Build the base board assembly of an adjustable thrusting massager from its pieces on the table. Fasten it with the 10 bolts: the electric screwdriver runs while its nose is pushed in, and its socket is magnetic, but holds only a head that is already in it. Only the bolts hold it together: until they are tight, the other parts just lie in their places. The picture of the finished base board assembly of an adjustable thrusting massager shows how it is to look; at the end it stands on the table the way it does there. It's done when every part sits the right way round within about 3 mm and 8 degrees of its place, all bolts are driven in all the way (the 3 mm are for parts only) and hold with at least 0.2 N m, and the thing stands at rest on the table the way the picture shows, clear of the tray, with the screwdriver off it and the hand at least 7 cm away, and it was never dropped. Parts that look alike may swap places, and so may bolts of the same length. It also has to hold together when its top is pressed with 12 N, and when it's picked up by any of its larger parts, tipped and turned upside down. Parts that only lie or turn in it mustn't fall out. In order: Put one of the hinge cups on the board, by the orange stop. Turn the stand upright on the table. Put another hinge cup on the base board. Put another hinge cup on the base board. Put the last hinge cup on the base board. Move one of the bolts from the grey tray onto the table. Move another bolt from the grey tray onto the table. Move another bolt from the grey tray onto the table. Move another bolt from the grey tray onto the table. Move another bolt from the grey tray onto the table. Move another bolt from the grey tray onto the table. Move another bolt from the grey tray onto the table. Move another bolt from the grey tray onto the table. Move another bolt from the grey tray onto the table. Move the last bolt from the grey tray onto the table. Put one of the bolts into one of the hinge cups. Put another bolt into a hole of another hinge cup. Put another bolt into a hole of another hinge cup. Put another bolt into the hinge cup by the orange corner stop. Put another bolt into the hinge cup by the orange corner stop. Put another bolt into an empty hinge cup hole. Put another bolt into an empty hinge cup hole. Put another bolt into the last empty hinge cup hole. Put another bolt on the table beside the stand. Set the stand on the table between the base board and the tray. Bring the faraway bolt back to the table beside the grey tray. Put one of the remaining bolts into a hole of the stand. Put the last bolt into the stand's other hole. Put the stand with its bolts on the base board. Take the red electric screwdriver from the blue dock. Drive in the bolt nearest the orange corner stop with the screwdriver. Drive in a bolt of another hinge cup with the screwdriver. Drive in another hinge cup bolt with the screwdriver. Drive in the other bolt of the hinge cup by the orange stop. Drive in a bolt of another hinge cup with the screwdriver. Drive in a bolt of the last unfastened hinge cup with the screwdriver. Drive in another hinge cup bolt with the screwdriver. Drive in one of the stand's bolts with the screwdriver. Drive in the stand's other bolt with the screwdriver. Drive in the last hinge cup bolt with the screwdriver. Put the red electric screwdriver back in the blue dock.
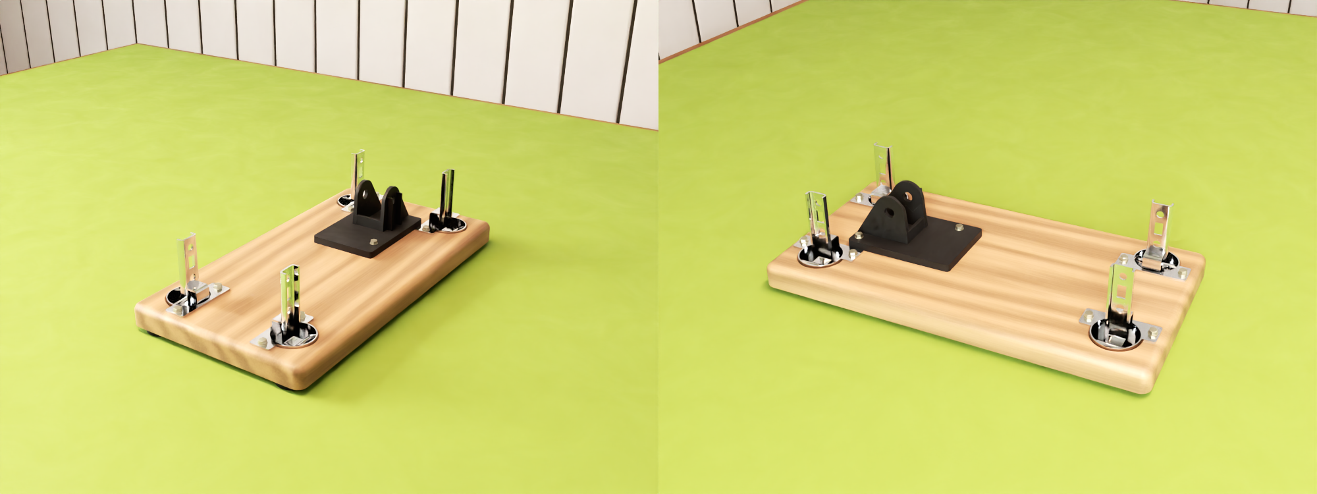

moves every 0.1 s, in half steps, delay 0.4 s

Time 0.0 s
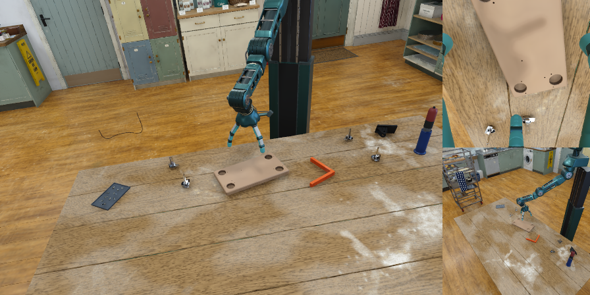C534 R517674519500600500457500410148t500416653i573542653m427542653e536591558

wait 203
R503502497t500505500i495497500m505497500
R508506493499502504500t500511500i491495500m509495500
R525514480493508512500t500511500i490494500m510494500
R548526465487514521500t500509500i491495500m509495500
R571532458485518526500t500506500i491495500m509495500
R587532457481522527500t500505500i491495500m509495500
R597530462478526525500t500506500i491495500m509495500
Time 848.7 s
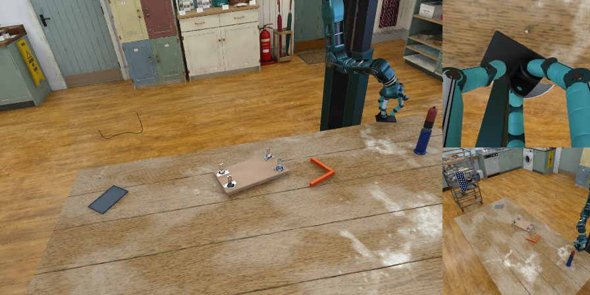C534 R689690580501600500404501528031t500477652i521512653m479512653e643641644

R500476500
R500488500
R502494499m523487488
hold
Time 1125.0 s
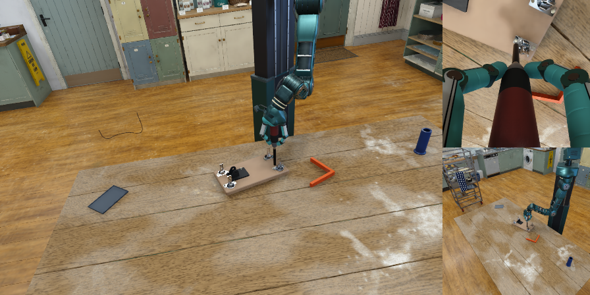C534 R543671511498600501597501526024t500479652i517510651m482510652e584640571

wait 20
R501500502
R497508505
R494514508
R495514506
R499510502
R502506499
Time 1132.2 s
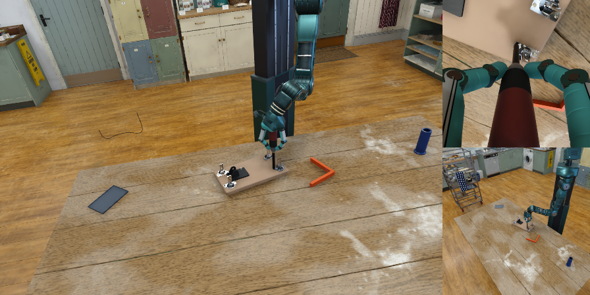C534 R542678512498600501597501526024t500479652i517510651m482510652e584641574

R501512502
hold
hold
hold
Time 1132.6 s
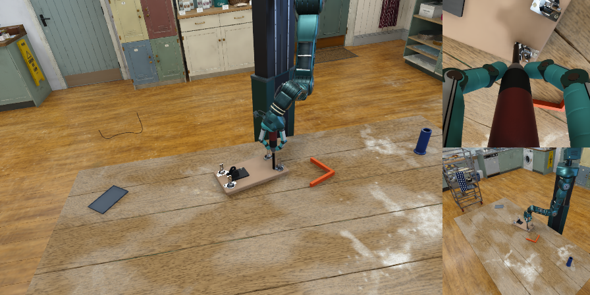C534 R542678512498600501597502526024t500479652i517510651m482510652e584641574

hold
R501512502
hold
R501512502502502499500
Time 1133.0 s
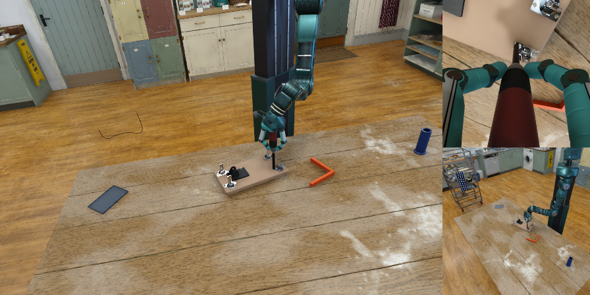C534 R542678512498600501597501526024t500479652i517510651m482510652e584641574

hold
hold
hold
hold
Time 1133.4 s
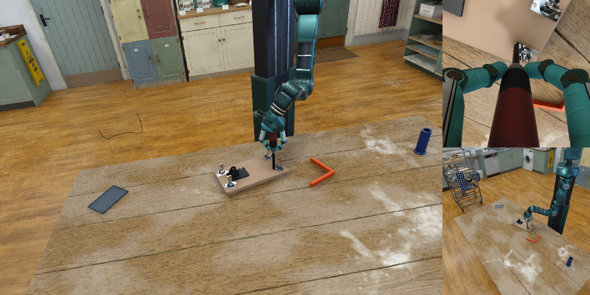C534 R542678513498600500597502526024t500479652i517510651m482510652e585641574

R501506502
R501500502
R500498500
R500498500
R501496502
R501496502
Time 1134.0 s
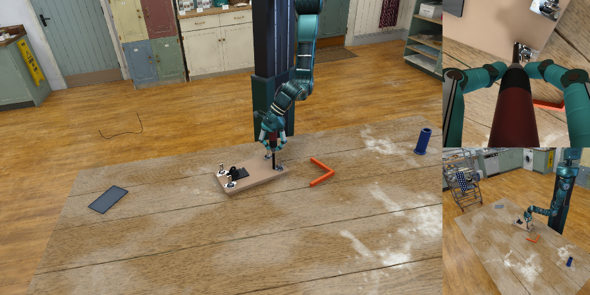C534 R542678513498600501597501525024t500479652i517510651m482510652e584641574

R501492502
R501488502
R500486500
R500488500
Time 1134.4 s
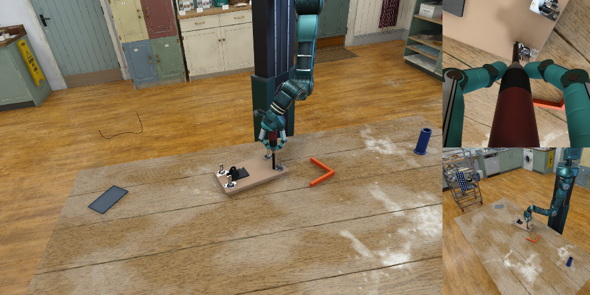C534 R542677513499600501597501525024t500479652i517510651m482510652e584641574

R500492500
hold
hold
hold
